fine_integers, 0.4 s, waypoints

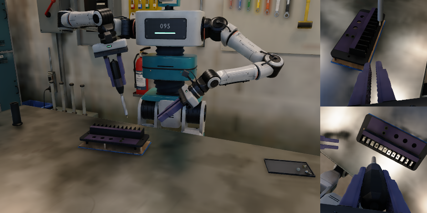R 435 -121 257, -10 16 -98, 31 -93 -18, 33. L 398 49 109, 18 -75 -64, -92 -37 16, 11. Base. Camera 1460 332 495, -92 -25 -29, -26 97 0
43504,-12143,25711,-29295,-4742,1102,3279,39838,4940,10904,20462,-12719,8084,1051,0,0,0

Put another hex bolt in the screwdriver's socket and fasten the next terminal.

44738,-13515,25144,-31305,-481,97,0,41756,14242,10111,22262,-12224,6459,1051,-1,-8,1
